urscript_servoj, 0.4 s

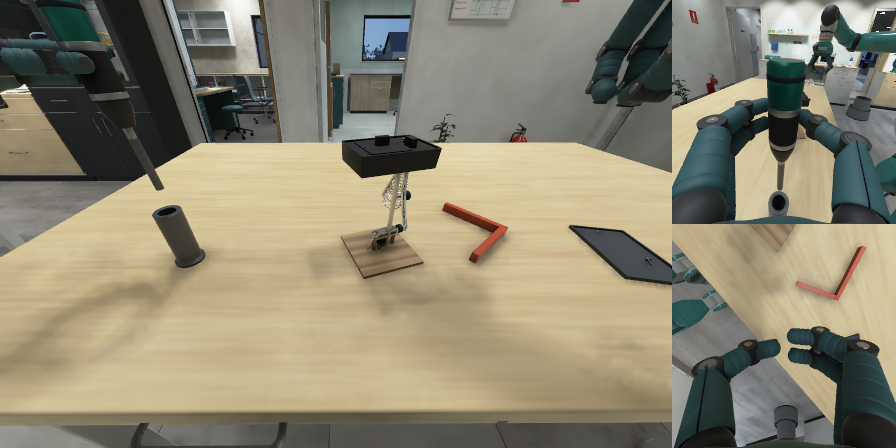R joints 73 71 -45 111 93 -103 86, 428 -261 255, 0 0 -100, 87 -50 0, 6, tips 0 -12 129, 12 11 131, -12 11 131. L joints 31 63 -13 83 151 -69 6, 493 266 287, 22 -98 -1, -98 -22 1, 27, tips 0 22 145, 12 -22 146, -12 -22 146. Torso joints 475. Base. Head 0 35. Camera 196 0 285, 82 0 -57, 0 -100 0
servoj([1.2806, 1.2306, -0.7775, 1.9424, 1.6284, -1.8038, 1.5091]) # right
rq_move(242) # right
set_thumb([0.000, -0.012, 0.129]) # right
set_index([0.012, 0.011, 0.131]) # right
set_middle([-0.012, 0.011, 0.131]) # right
servoj([0.5324, 1.0950, -0.2182, 1.4498, 2.6437, -1.2041, 0.1019]) # left
rq_move(200) # left
set_thumb([0.000, 0.022, 0.145]) # left
set_index([0.012, -0.022, 0.146]) # left
set_middle([-0.012, -0.022, 0.146]) # left
set_torso([0.475])
set_base([0.000, 0.000, 0.0000])
set_head([0.0011, 0.6124])

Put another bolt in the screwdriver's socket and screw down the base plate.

servoj([1.2822, 1.2323, -0.7757, 1.9441, 1.6299, -1.8049, 1.5101]) # right
servoj([0.5307, 1.0701, -0.2133, 1.4377, 2.6344, -1.2168, 0.0843]) # left
rq_move(230) # left
set_thumb([0.000, 0.003, 0.138]) # left
set_index([0.012, -0.008, 0.141]) # left
set_middle([-0.012, -0.006, 0.140]) # left
set_base([0.000, 0.000, -0.0001])
